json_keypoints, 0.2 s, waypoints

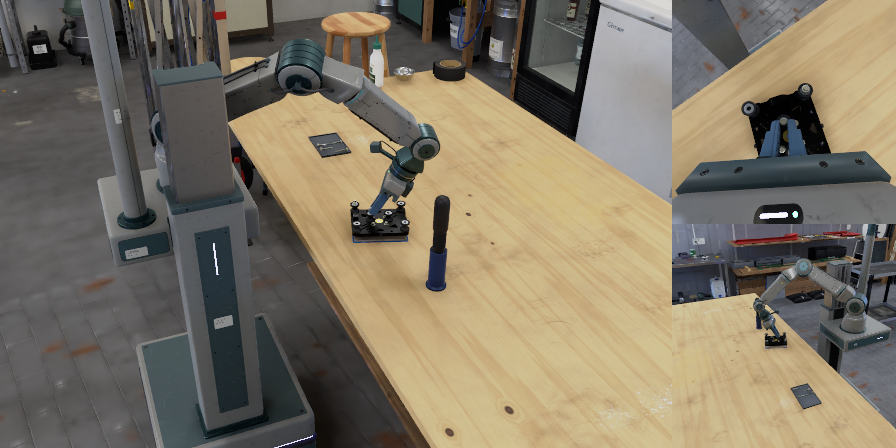R -156 -425 69, 26 42 -87, 84 -54 -1, 11. Base. Camera -1564 210 1006, 79 -30 -54, -36 -93 -1
{"arm": {"points": [-187.2, -475.6, 173.4, -168.9, -416.4, 69.5, -143.0, -432.9, 69.2]}, "base": [0.0, 0.0, 0.000]}

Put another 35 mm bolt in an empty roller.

{"arm": {"points": [-186.3, -475.1, 173.5, -164.1, -419.2, 69.2, -147.1, -429.9, 69.0]}, "base": [0.0, -0.3, 0.000]}
